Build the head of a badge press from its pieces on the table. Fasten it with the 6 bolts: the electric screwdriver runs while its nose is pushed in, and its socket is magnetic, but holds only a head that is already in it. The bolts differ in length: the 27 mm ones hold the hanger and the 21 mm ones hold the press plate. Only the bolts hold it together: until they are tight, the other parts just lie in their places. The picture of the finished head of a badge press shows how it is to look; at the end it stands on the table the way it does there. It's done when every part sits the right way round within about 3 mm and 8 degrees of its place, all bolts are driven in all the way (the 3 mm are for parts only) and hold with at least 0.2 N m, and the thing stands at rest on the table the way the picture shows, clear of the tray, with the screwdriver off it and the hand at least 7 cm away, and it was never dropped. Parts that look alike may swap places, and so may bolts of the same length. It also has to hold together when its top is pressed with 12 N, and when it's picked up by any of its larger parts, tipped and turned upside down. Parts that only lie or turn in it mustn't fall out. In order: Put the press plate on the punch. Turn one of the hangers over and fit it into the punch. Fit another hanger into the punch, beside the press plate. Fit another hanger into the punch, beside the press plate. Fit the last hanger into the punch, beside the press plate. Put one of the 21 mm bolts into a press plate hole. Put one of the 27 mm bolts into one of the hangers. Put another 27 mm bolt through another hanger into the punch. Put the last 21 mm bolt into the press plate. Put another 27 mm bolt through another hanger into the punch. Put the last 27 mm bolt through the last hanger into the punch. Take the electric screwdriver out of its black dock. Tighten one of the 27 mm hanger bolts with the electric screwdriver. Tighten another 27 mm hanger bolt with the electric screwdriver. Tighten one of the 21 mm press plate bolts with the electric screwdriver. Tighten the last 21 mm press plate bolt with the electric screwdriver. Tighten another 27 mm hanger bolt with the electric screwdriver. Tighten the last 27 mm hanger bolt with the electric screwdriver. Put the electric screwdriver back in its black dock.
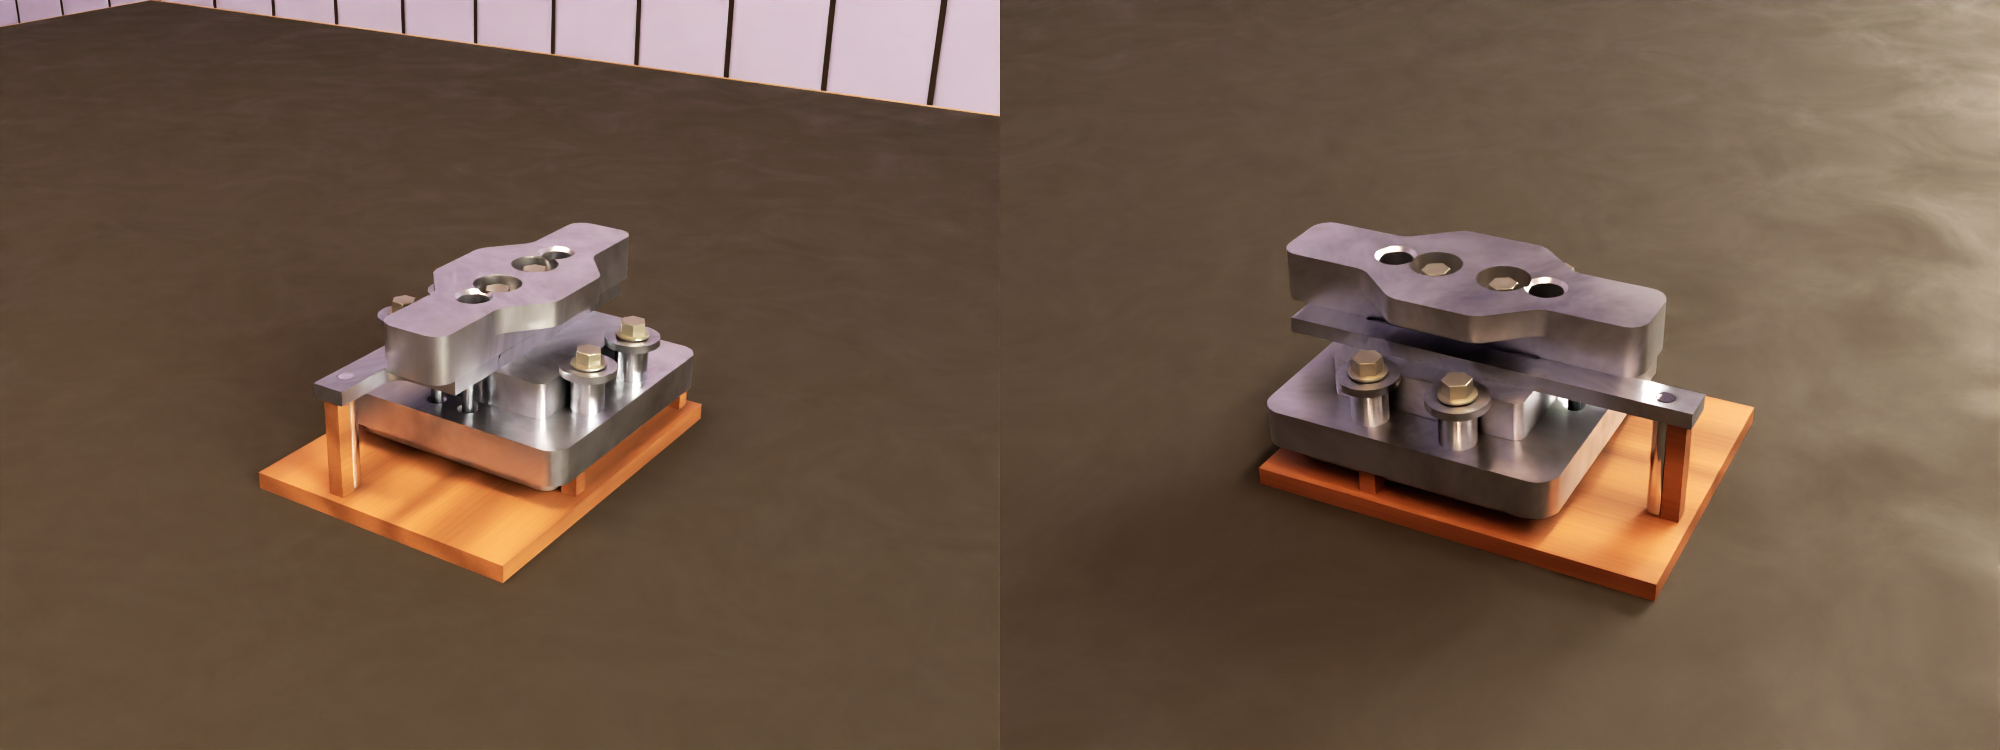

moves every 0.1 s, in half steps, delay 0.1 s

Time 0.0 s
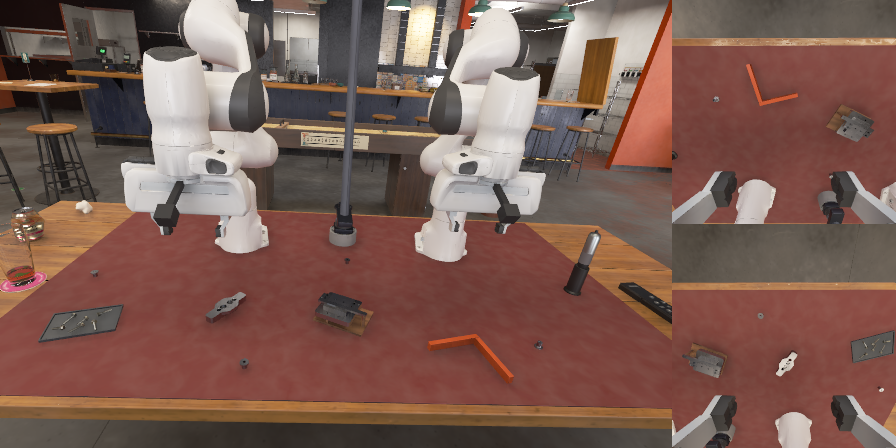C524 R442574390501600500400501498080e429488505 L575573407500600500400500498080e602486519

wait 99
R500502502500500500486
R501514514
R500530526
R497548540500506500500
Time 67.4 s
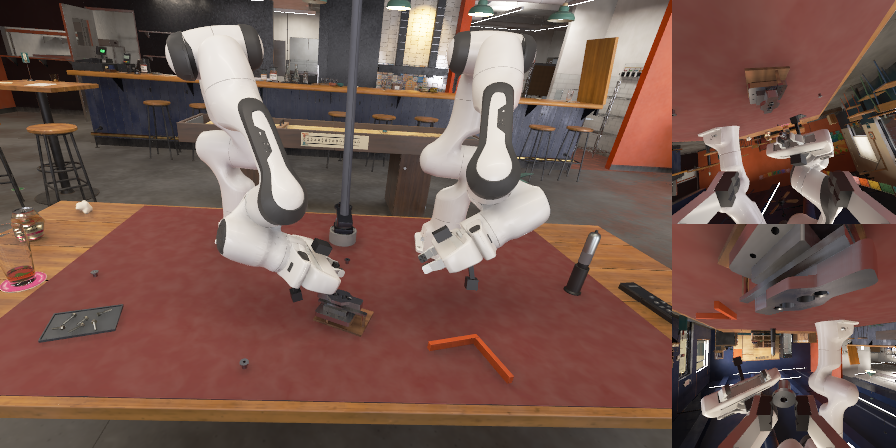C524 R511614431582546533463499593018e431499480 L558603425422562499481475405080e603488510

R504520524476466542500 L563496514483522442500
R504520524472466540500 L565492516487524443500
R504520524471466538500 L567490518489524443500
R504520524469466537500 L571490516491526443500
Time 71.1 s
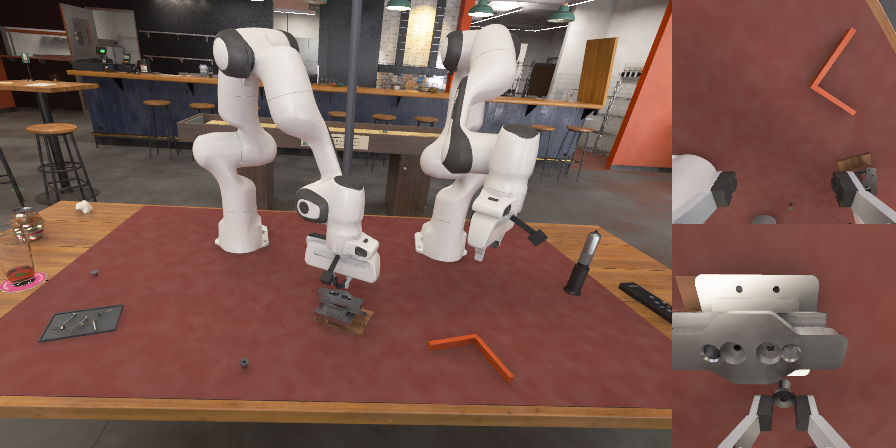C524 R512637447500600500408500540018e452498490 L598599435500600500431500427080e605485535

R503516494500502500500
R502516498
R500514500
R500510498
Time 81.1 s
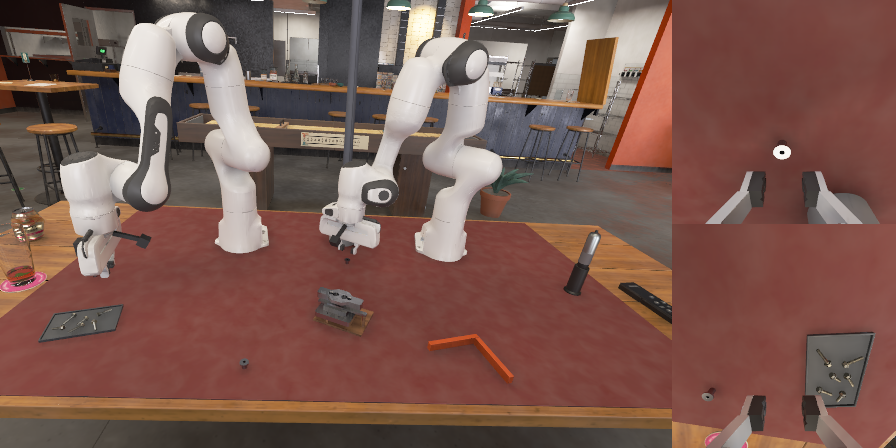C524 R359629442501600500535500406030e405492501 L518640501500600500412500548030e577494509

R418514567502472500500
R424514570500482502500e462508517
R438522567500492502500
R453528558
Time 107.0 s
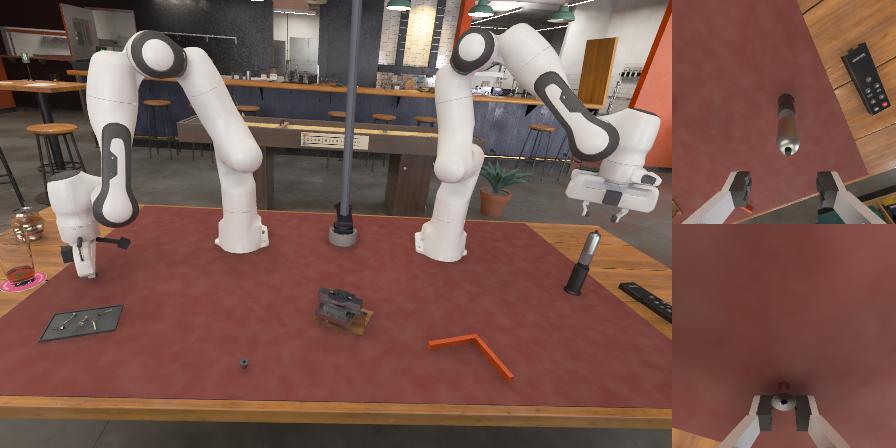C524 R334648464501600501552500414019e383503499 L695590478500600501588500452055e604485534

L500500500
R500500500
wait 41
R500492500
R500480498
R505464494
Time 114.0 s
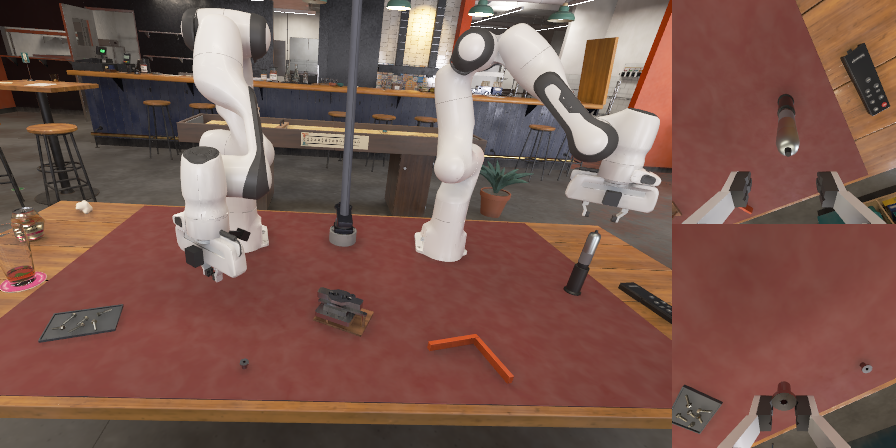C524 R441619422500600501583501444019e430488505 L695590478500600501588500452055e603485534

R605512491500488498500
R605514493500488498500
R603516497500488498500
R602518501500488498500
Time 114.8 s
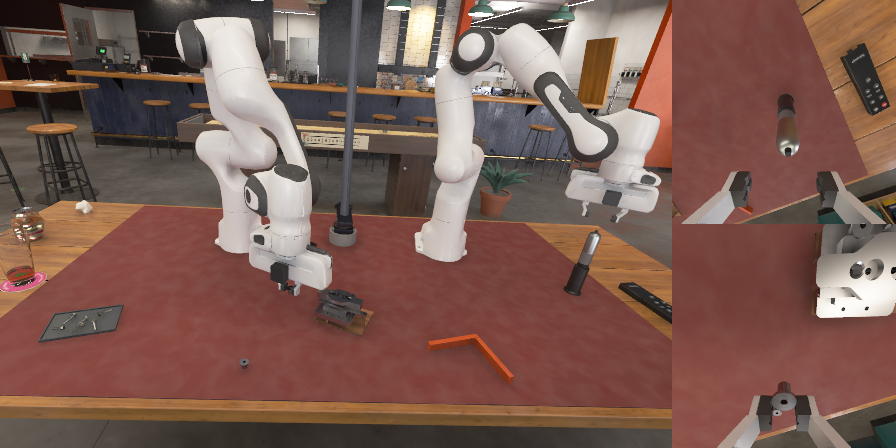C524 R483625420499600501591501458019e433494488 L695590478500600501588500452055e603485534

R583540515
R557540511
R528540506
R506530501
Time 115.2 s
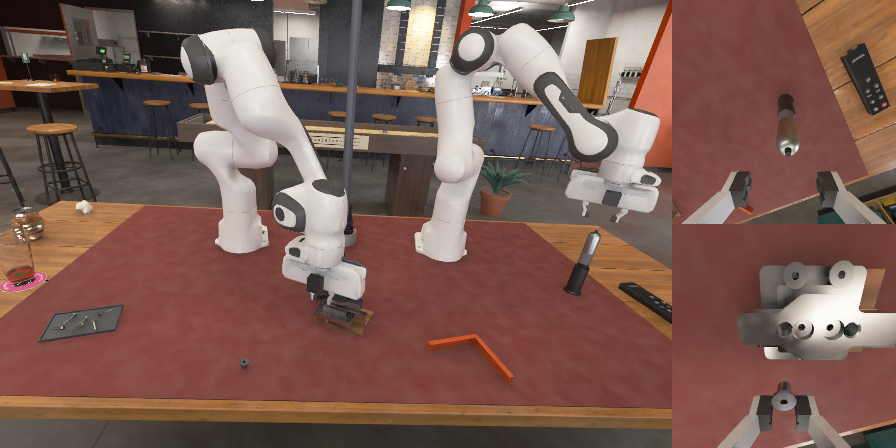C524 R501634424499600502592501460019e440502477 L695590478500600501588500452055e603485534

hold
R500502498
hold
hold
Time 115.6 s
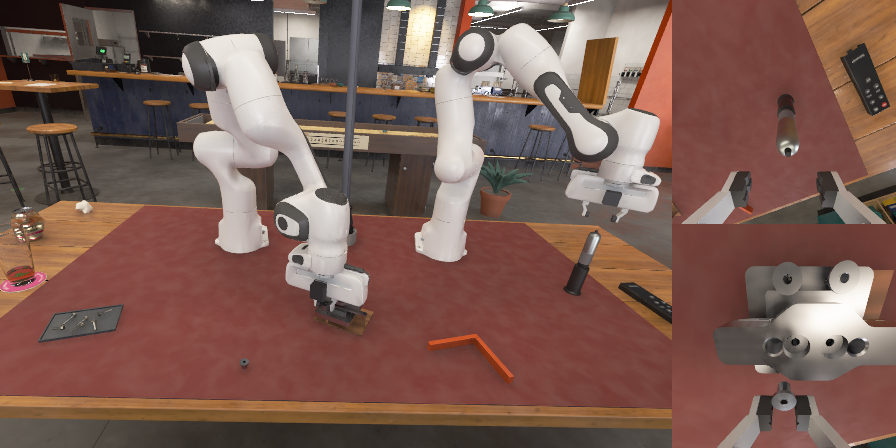C524 R501637424500600501592500460019e440503476 L695590478500600501588500452055e603485534

hold
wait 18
R502504502
R503510506
R505516506
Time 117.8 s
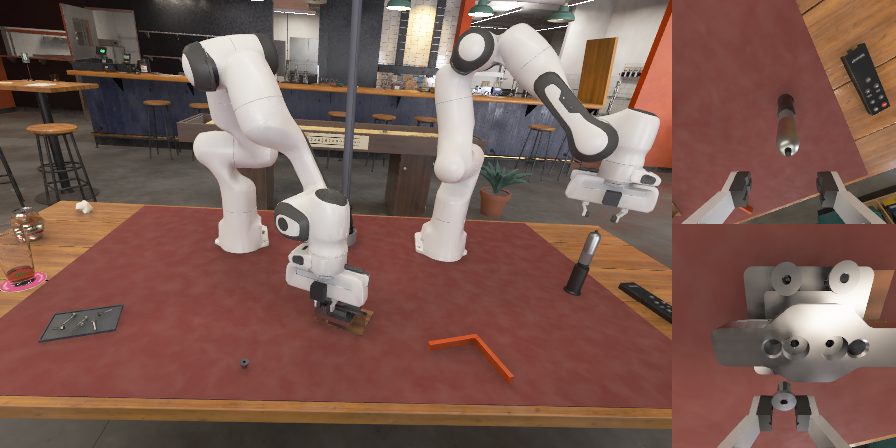C524 R502638424500600501592501460019e440504475 L695590478500600501588500452055e603485534

R504514504
R502510502
R502508502
R502508502
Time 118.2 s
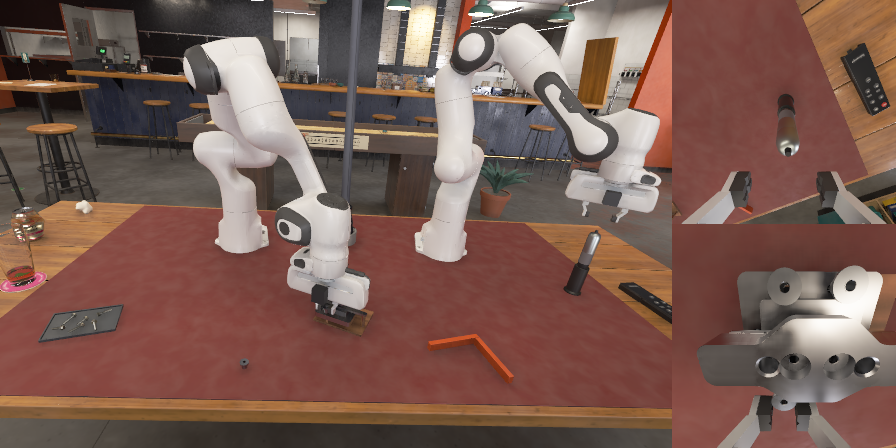C524 R502641425500600501592501460019e441505474 L695590478500600501588500452055e603485534

R500506502
hold
R500502500
hold
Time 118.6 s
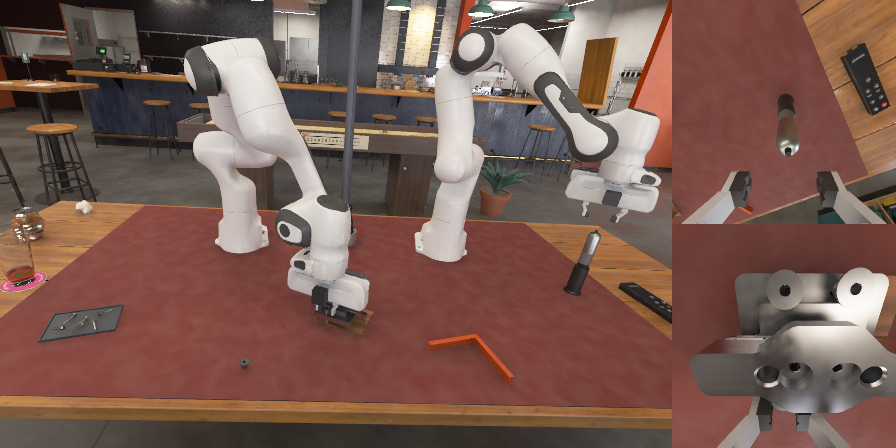C524 R503641425500600501592501460019e442506473 L695590478500600501588500452055e603485534

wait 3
R498500502
hold
R498500502
hold
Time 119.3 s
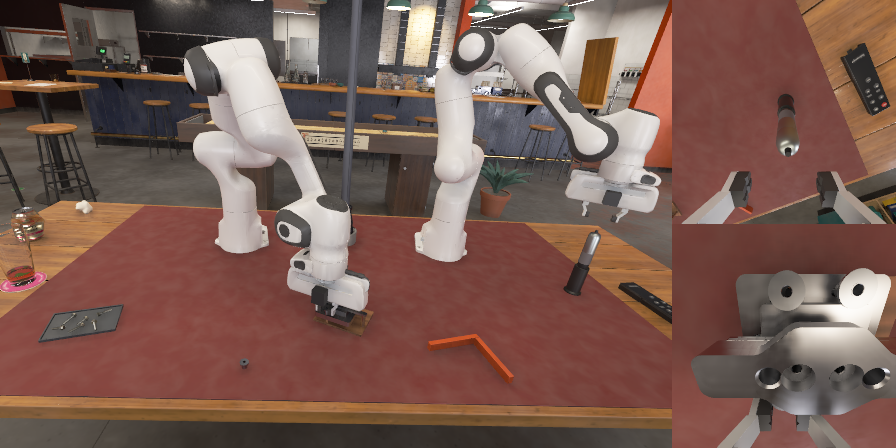C524 R502642425500600501592501460019e442506473 L695590478500600501588500452055e603485534

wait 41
R500500500500500500515
R500500500500500500507
hold
hold
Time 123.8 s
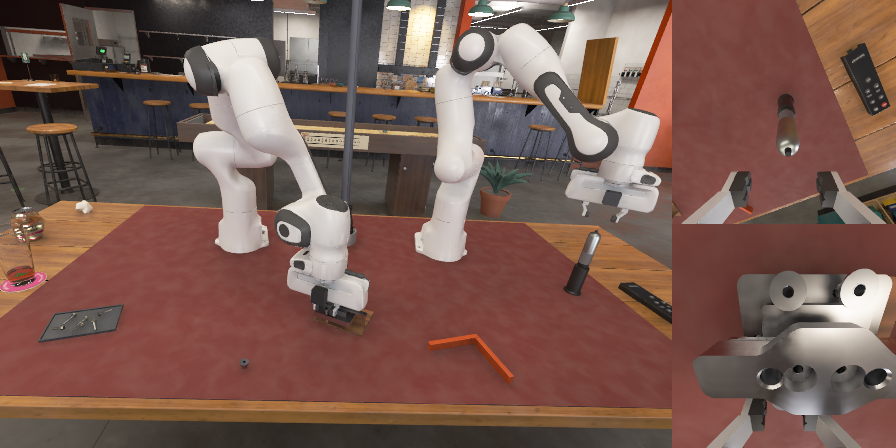C524 R502642425500600501592501460026e442506473 L695590478500600501588500452055e603485534

R498496500
R498488500
R498476498
R498466498
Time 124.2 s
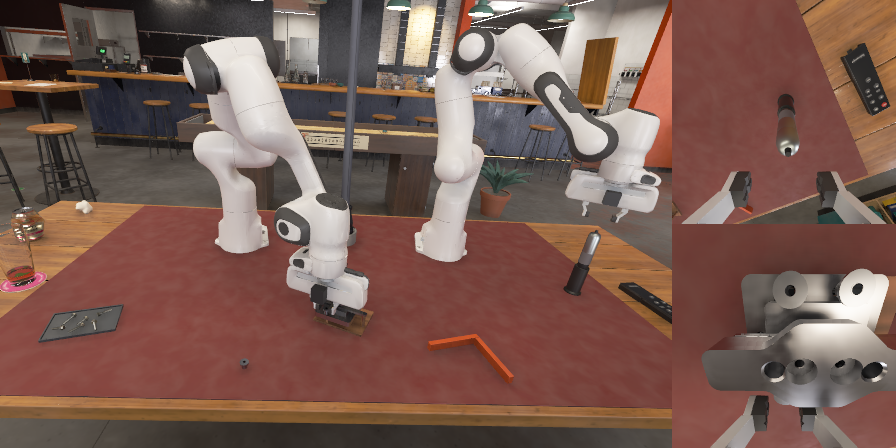C524 R502639425500600501592500460026e441504475 L695590478500600501588500452055e603485534

R487458487500506500500
R468454473500514500500
R450458455500530500505
R435470442502548500500
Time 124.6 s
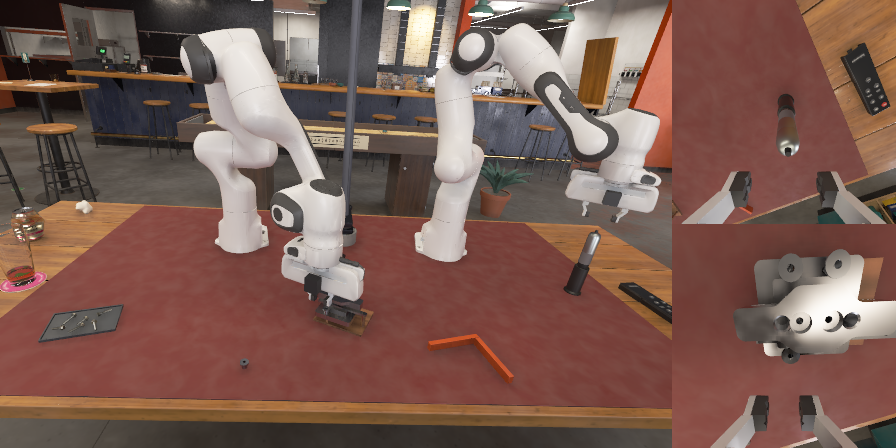C524 R496630420500600501586500450026e437499481 L695590478500600501588500452055e603485534

R427482433502560500500
R426490431500568500500
R426496431500570500500
R424502431500570500500
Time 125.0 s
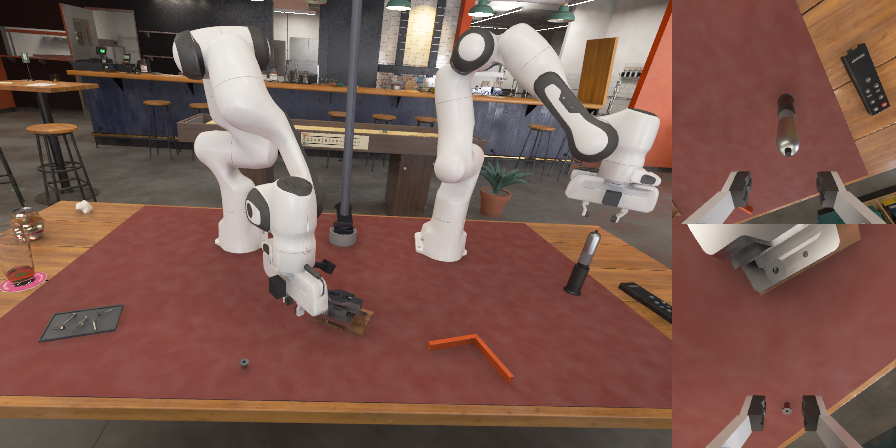C524 R482627407501600501558501418031e434499480 L695590478500600501588500452055e603485534

R422506433500566502500
R423514435498562502500
R431526442498550500500
R446540453500532500500
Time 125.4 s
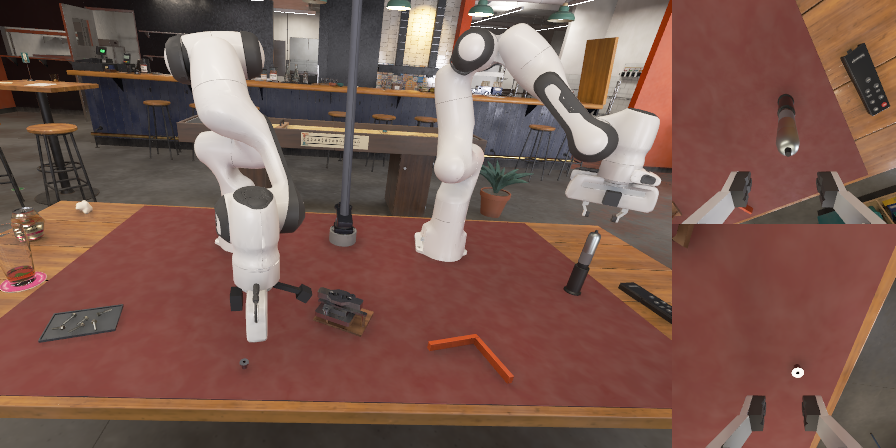C524 R465629393501600501513501401031e431502476 L695590478500600501588500452055e603485534

R467544469500514500500
R487544487498504502500
R500532498
hold
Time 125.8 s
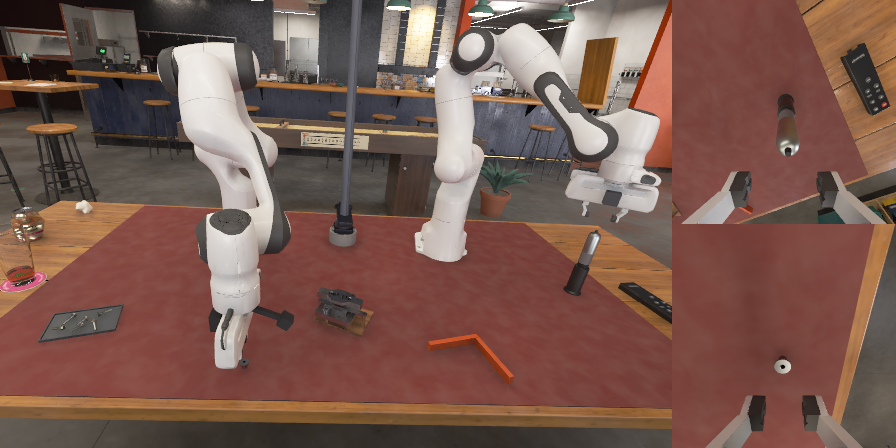C524 R459638388501600501501501400031e429508468 L695590478500600501588500452055e603485534

R502502500
hold
hold
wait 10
R498504500
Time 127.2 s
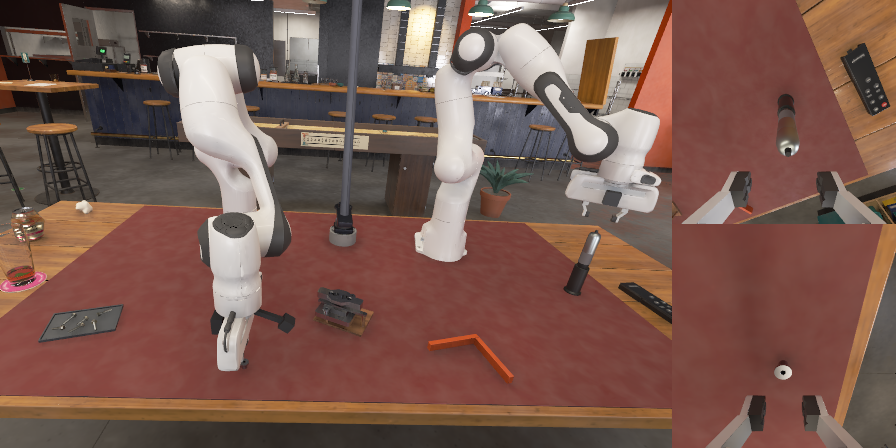C524 R460639388500600501502501400031e430509467 L695590478500600501588500452055e603485534

R498516502
R496526502
R496530502
R496526500
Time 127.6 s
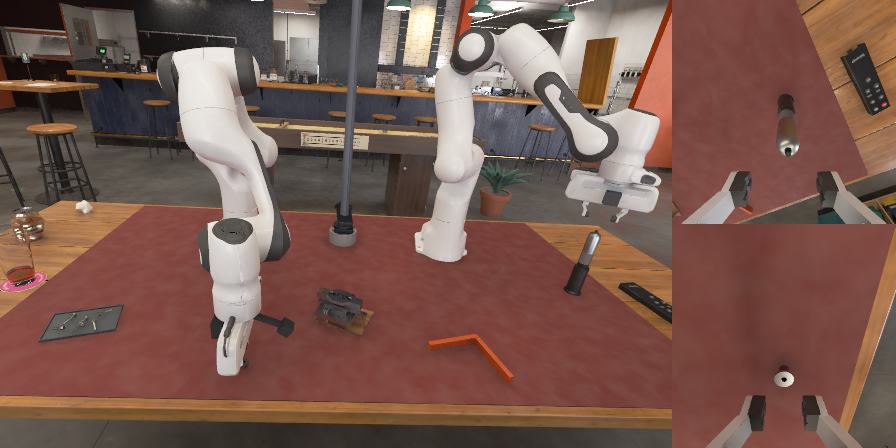C524 R459643388500600501502501400031e430511466 L695590478500600501588500452055e603485534

R500520500
R502514500
R502510500
R500508500
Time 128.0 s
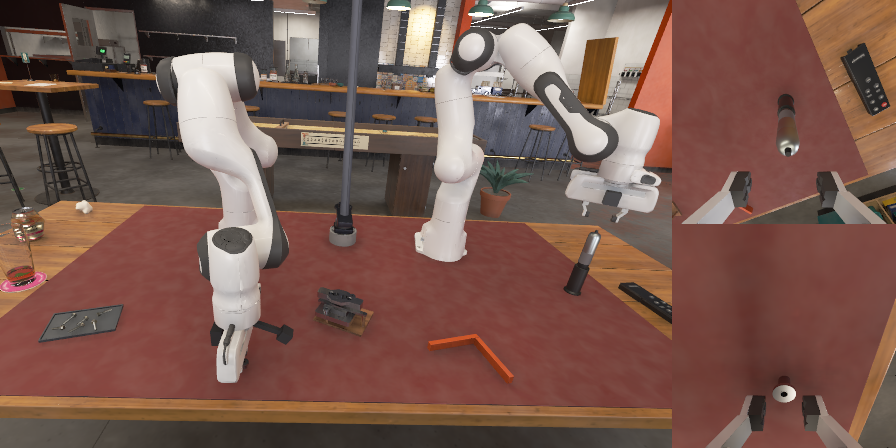C524 R459647388500600501502501400031e430513464 L695590478500600501588500452055e603485534

hold
hold
R500500500500500498481
hold
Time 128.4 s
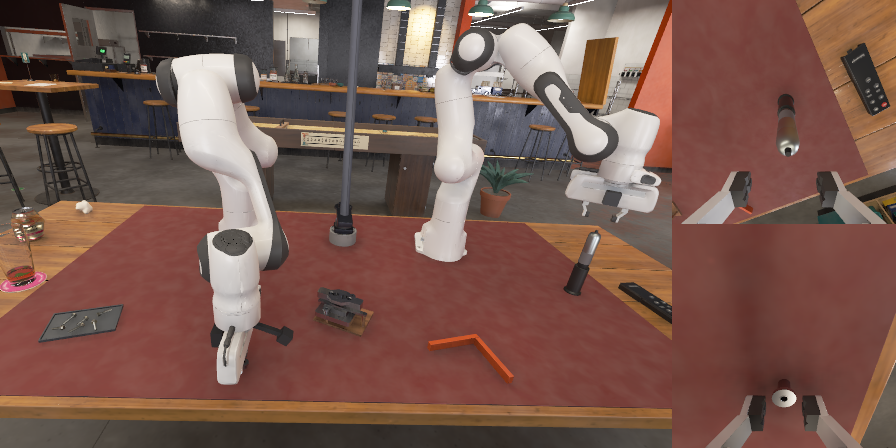C524 R459648388501600501502501400031e430514463 L695590478500600501588500452055e603485534

hold
hold
hold
hold
R500500500500500502490
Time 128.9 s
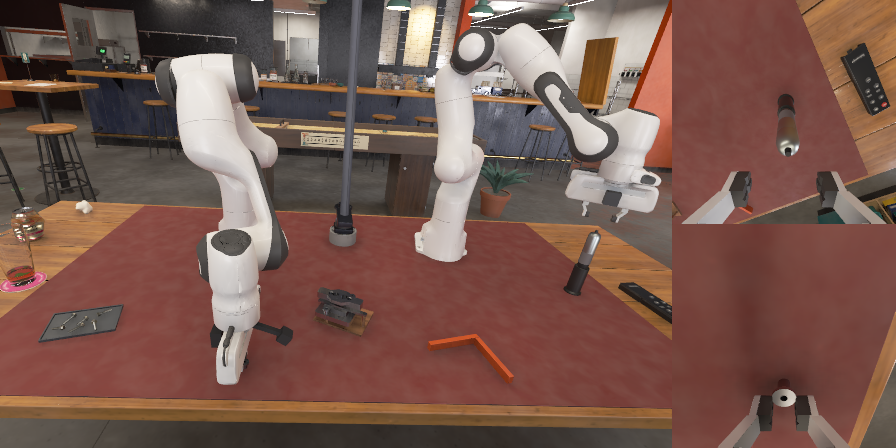C524 R459648388501600501502501400018e429514463 L695590478500600501588500452055e603485534

hold
R500500500500500500500
hold
hold
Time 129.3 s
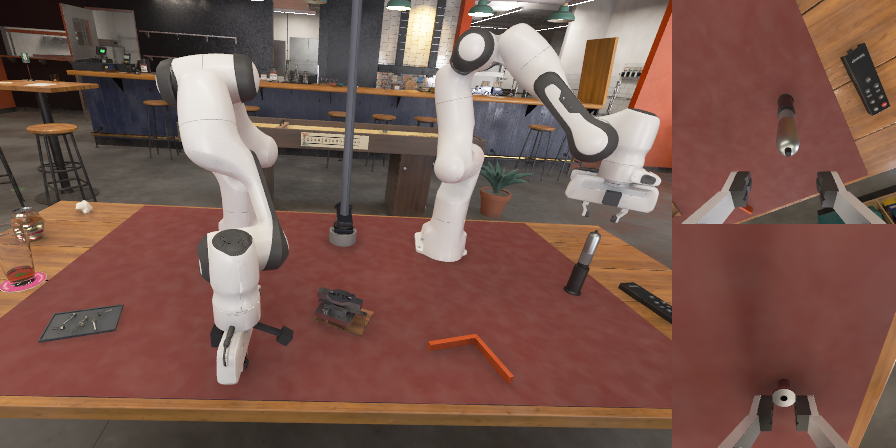C524 R459648388501600501502501400018e430514463 L695590478500600501588500452055e603485534

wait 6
R500498500
R502488500
R502476500
R504460502
R509450509500498500500
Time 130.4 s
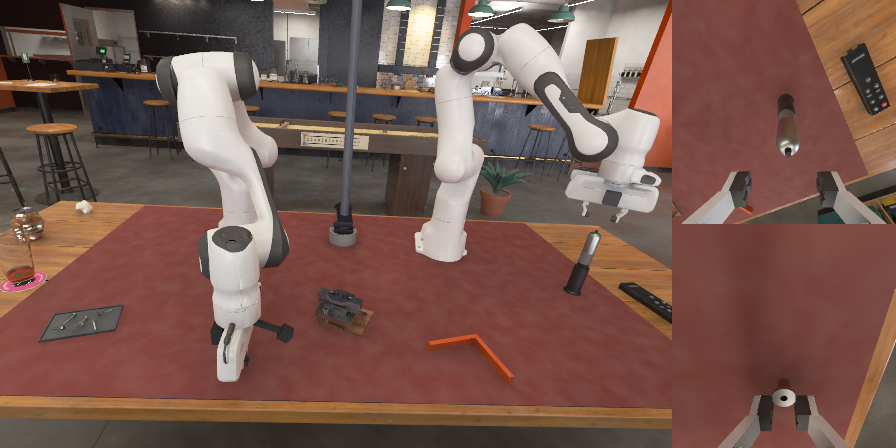C524 R459645388501600501502500400018e430512464 L695590478500600501588500452055e603485534

R530446523500486500500
R553450535502470500500
R574460545502454500500
R584472551502444500500
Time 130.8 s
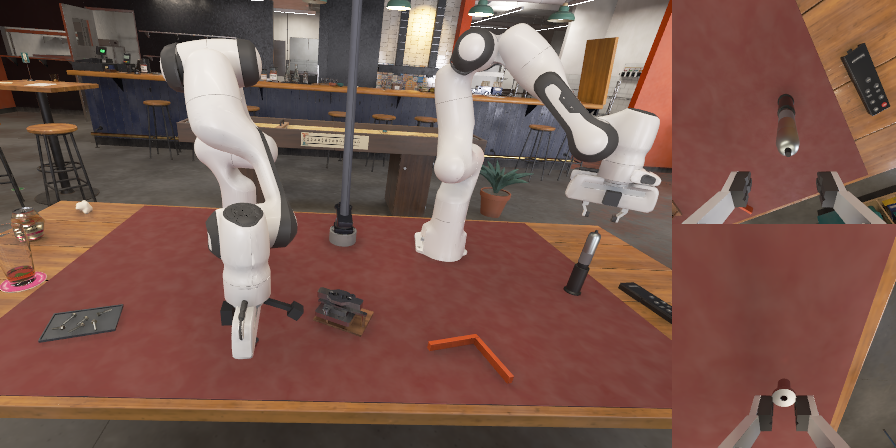C524 R467633394501600501518500402018e431504473 L695590478500600501588500452055e603485534

R587480556500438500500
R586482554500436500500
R584484553502434500500
R586484552502436500500
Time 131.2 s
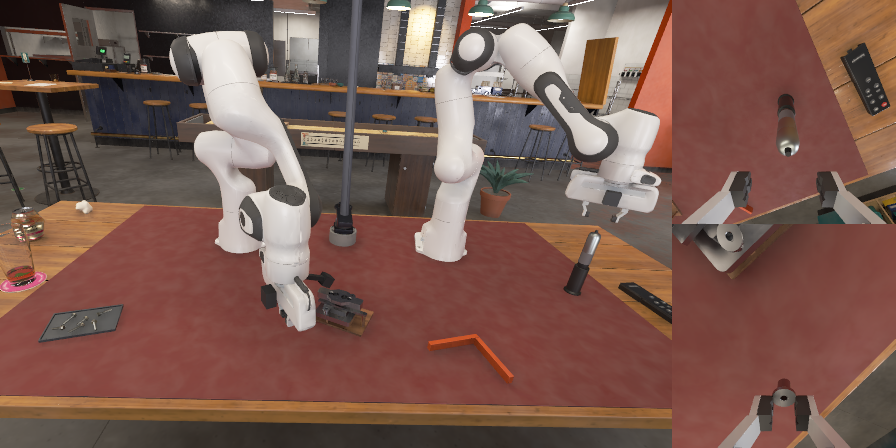C524 R486629405500600501561501421018e435501477 L695590478500600501588500452055e603485534

R590490552500440498500
R590500552500446498500
R576518549500460500500
R559532541500476500500
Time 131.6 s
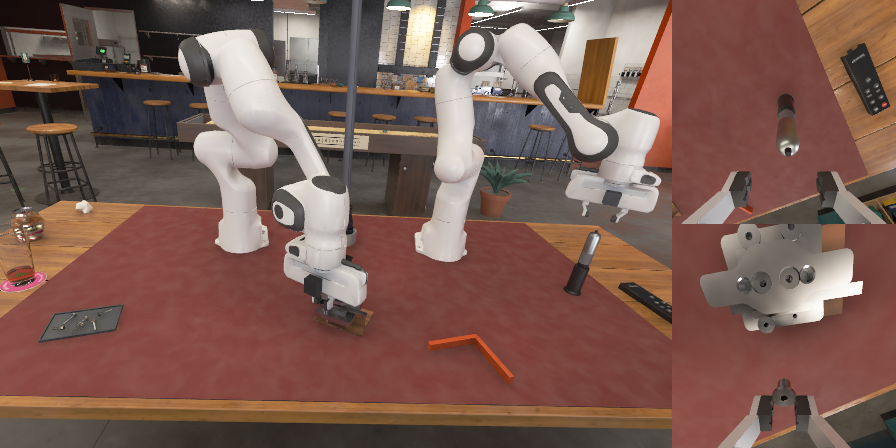C524 R502627415500600501587500450018e438501478 L695590478500600501588500452055e603485534

R534540525
R511536509500498498500
R500522502
R500508502
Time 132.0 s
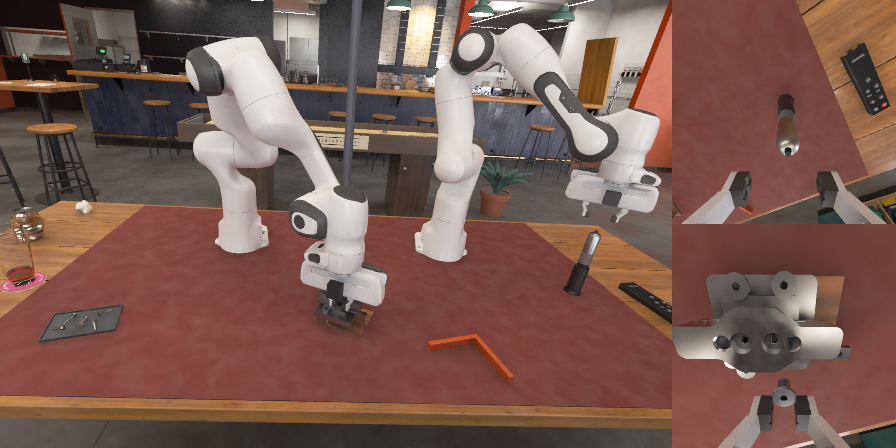C524 R510635421500600501592501460018e442506473 L695590478500600501588500452055e603485534

hold
hold
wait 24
R500506502
R500512504
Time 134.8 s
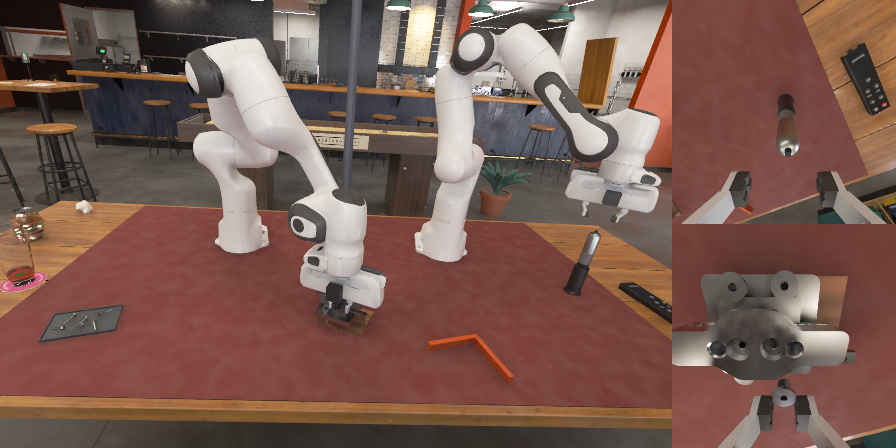C524 R510636421500600501592500460018e442506473 L695590478500600501588500452055e603485534

R499516506
R502514504
R502512502
R500510500
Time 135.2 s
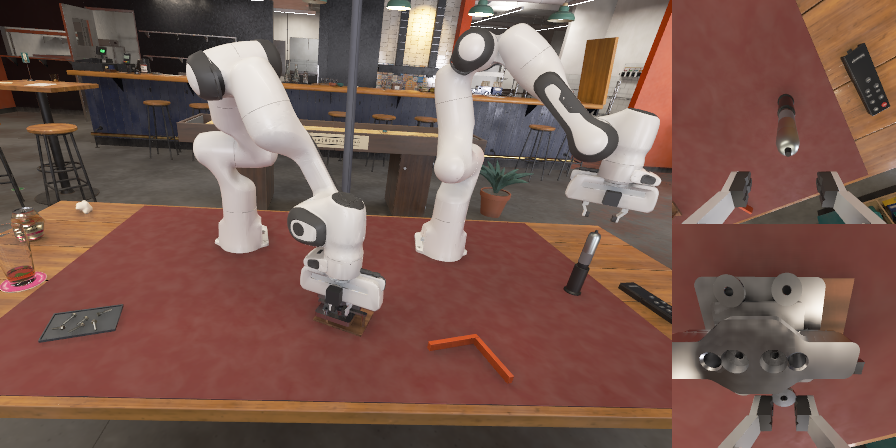C524 R511639422500600501592500460018e443507472 L695590478500600501588500452055e603485534

R500508500
R500508500
R500506500
hold
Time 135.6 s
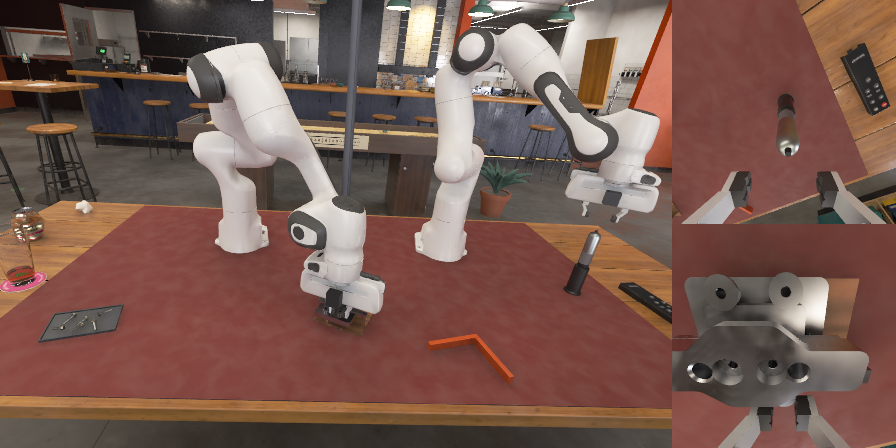C524 R511640422500600501592500460018e444509471 L695590478500600501588500452055e603485534

R500502502
hold
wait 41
R500502500500500500515
R500502500500500500503
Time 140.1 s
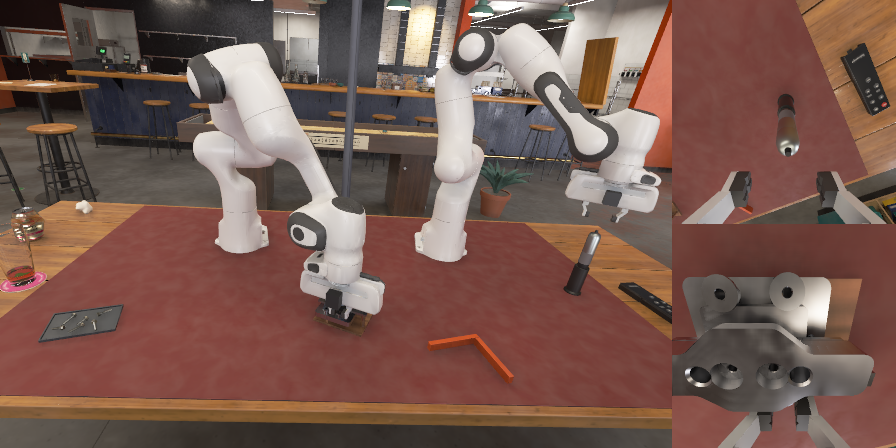C524 R511641422500600501592500460018e444509470 L695590478500600501588500452055e603485534

R500496498
R498486496
R496472496
R490462495
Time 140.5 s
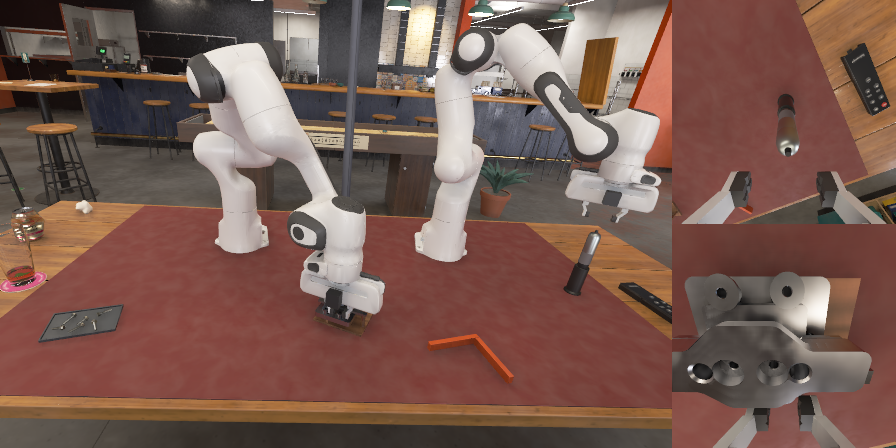C524 R510639422500600501592500460021e443507472 L695590478500600501588500452055e603485534

R472456494
R445460491500502500500
R420468491502510500519
R403478490504526502500
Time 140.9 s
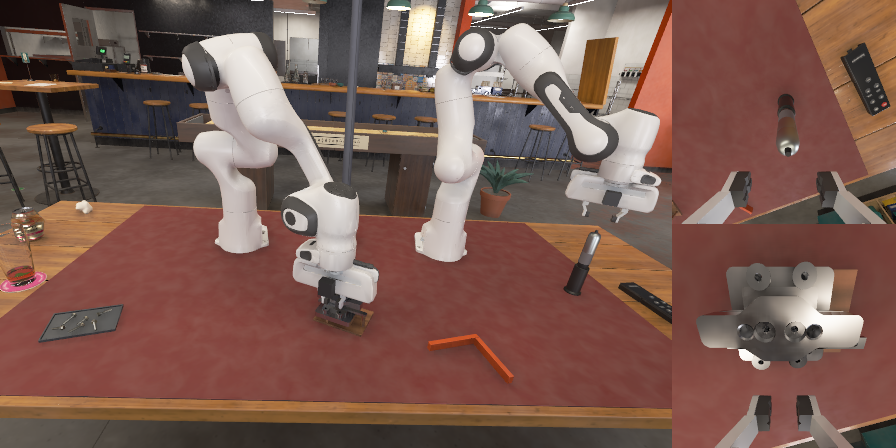C524 R502631420500600501591500459021e437500479 L695590478500600501588500452055e604485534

R395484489504542502500
R389486486504550502500
R389488484506554503500
R393492485506556505500
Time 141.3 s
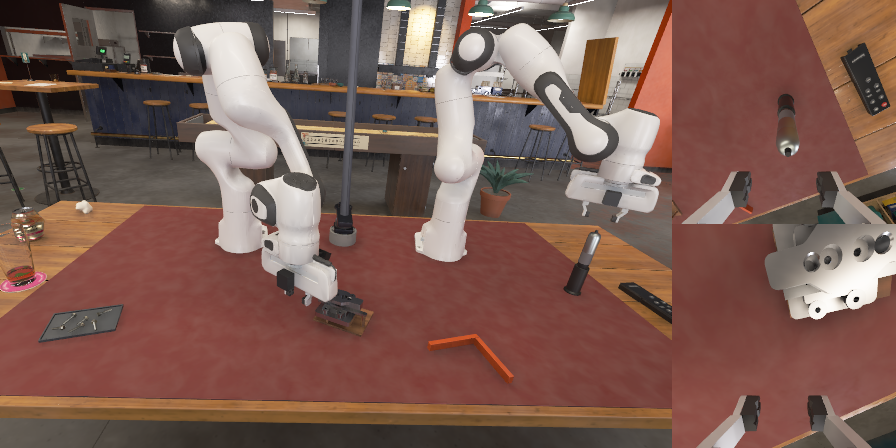C524 R479627418500600503574502433040e431495486 L695590478500600501588500452055e603485534

R395494487505558506500
R395494489503562506500
R392492491503564506500
R388490490505564506500
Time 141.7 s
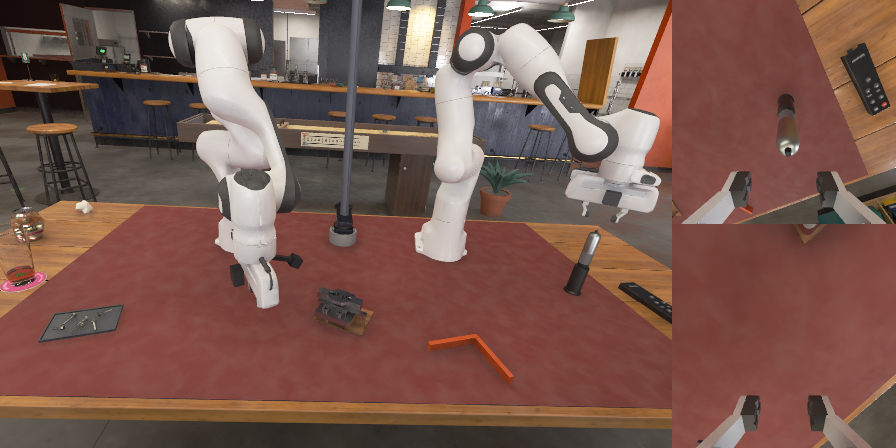C524 R456626415499600507537507407040e427493491 L695590478500600501588500452055e603485534

R389490488505566508500
R392492491503566510500
R396494491503566510500
R391492488503566510500
